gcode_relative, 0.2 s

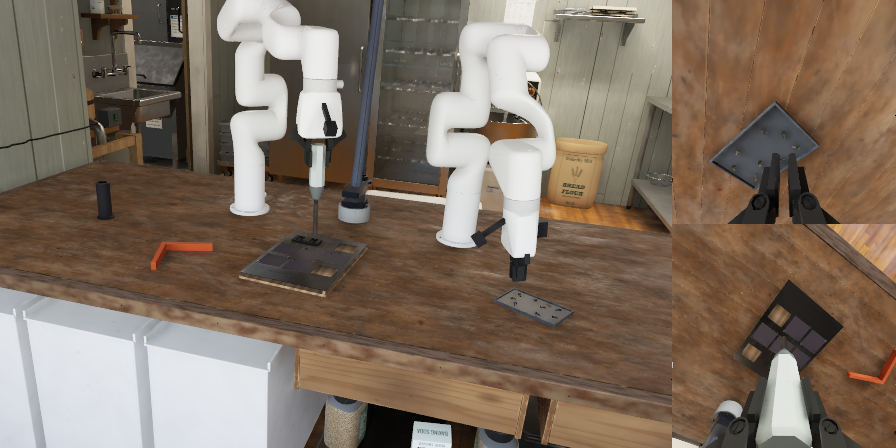R 414 -2 292, 0 1 -100, 54 -84 -1, 34. L 401 482 80, -4 11 -99, -95 -30 0, 8. Camera 1653 373 604, -91 -24 -35, -27 96 5

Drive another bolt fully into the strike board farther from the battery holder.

T1 G91 G1 X0.0 Y0.0 Z0.0 A0.0 B0.0 C0.0 S0.0
T2 G91 G1 X-2.0 Y7.1 Z-18.7 A1.2 B0.7 C0.2 S9.1
